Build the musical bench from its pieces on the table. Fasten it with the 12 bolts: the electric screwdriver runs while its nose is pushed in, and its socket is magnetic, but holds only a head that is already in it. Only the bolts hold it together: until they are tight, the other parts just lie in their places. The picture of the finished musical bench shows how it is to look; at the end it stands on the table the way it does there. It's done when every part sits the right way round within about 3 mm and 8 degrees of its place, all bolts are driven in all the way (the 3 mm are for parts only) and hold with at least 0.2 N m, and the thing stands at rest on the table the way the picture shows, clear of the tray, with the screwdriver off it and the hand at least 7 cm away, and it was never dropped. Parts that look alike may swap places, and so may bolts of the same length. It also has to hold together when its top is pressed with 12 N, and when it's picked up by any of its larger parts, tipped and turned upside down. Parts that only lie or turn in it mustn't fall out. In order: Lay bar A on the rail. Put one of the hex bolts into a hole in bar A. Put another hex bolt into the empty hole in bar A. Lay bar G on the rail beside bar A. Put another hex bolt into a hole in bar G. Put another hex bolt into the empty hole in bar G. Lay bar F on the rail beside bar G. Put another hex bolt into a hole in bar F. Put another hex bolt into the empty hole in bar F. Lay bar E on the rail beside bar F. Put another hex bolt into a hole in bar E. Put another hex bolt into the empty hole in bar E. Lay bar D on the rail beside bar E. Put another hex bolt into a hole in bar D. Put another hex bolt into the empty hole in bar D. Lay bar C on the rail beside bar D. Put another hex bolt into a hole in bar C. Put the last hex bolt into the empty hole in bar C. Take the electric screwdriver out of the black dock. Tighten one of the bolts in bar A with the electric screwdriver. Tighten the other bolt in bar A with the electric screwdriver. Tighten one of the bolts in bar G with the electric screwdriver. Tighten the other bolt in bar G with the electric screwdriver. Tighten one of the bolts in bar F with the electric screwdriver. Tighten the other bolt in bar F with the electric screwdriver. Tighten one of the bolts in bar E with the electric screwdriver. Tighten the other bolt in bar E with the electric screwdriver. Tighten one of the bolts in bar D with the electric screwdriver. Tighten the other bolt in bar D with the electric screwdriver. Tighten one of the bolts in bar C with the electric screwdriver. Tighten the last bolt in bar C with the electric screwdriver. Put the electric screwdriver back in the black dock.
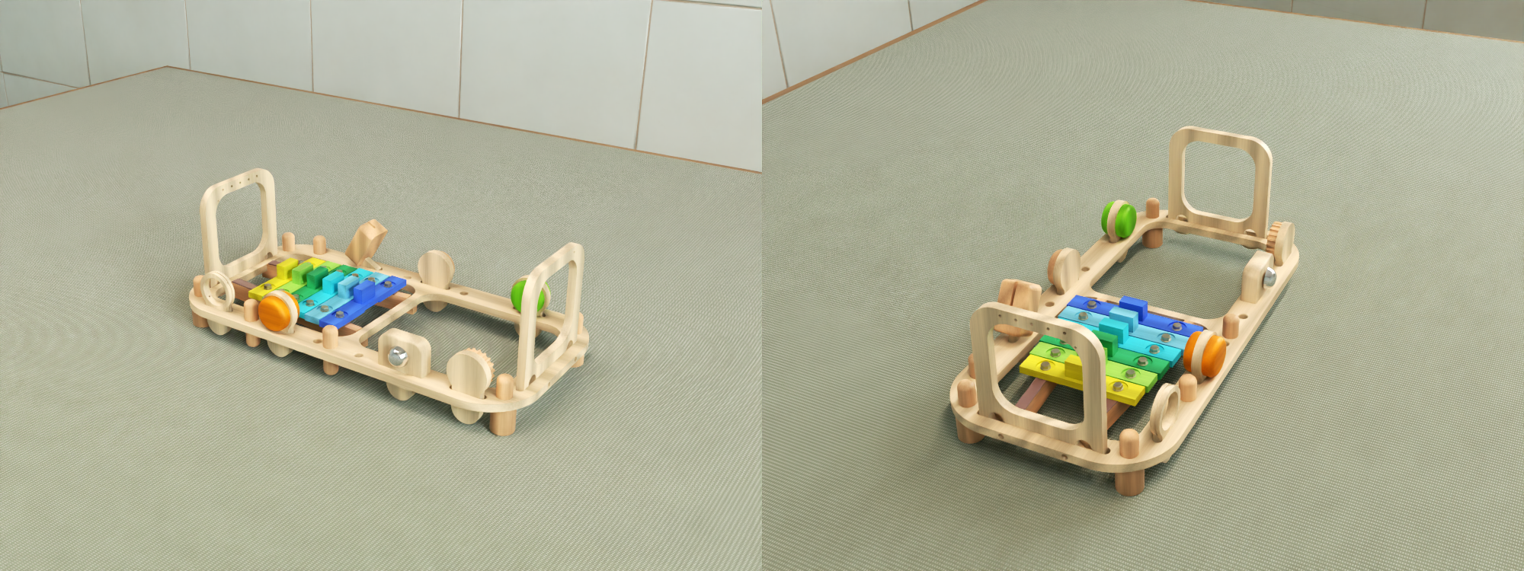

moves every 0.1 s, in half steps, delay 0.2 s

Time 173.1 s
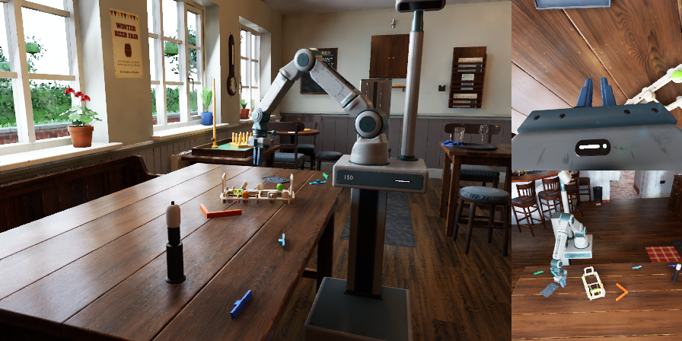C510 R504580717491599493555499417014e559459682

R519506561497562514500
R520510564499562515500
R519512567499562513500
R518514569500562511500
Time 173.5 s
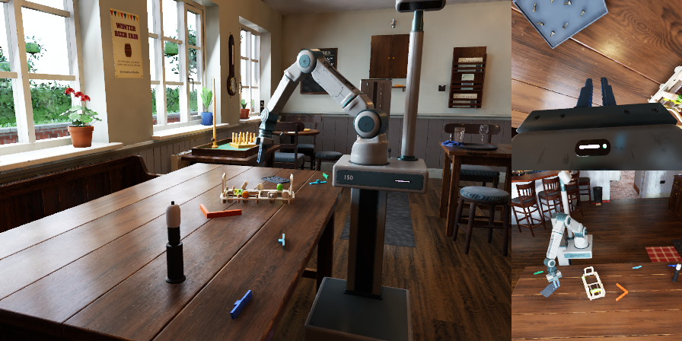C510 R507581731478598497512499401014e562459688

R520520570503562510500
R521530568503562508500
R520544566503558508500
R515552551504550506500
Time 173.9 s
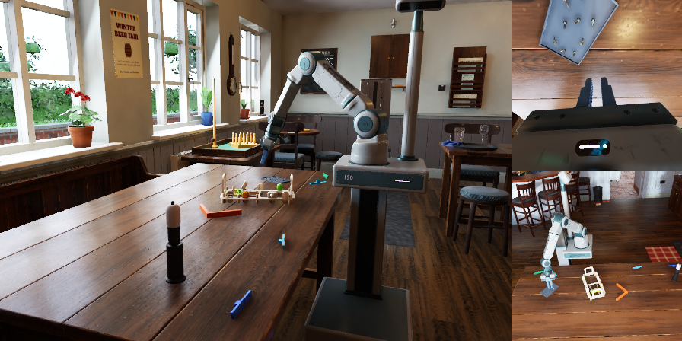C510 R511584746472596509466499406014e562463692

R513554533504540501500
R508544514502528501500
R502530505500516500500
R501516503500508500500
